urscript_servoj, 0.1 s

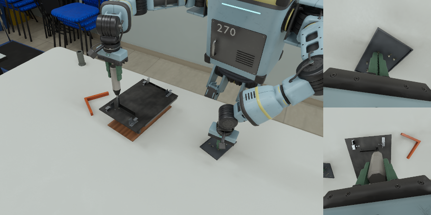R joints 102 32 -84 64 -93 93 22, 602 -268 278, 1 0 -100, 18 -98 0, 34. L joints 100 25 -131 88 -83 50 69, 426 172 16, -13 -2 -99, 16 -99 0, 2. Torso joints 491. Base. Camera 1107 371 826, -59 -46 -67, -63 77 3
servoj([1.7862, 0.5630, -1.4709, 1.1221, -1.6312, 1.6315, 0.3769]) # right
rq_move(177) # right
servoj([1.7491, 0.4298, -2.2932, 1.5430, -1.4486, 0.8643, 1.2009]) # left
rq_move(251) # left
set_torso([0.491])
set_base([0.000, 0.000, 0.0000])

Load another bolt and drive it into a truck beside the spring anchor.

servoj([1.7849, 0.5655, -1.4711, 1.1296, -1.6316, 1.6314, 0.3819]) # right
rq_move(253) # right
servoj([1.7423, 0.4694, -2.2352, 1.5751, -1.4879, 0.9168, 1.2145]) # left
rq_move(255) # left
set_base([0.000, 0.000, 0.0001])
